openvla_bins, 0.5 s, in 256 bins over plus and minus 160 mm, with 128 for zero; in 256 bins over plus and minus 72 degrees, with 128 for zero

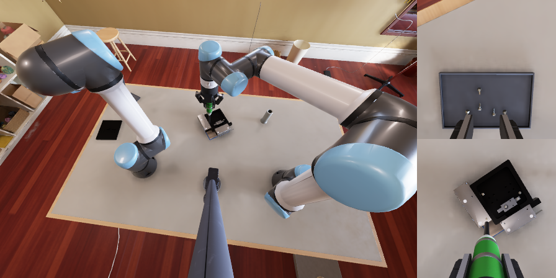R 5 -176 711, 0 40 92, 99 11 -5, 31. L -610 -325 974, 0 42 91, 50 -79 36, 30. Camera 842, 0 -42 -91

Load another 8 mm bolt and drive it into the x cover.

81 126 104 128 128 128 1 127 148 151 128 128 129 27
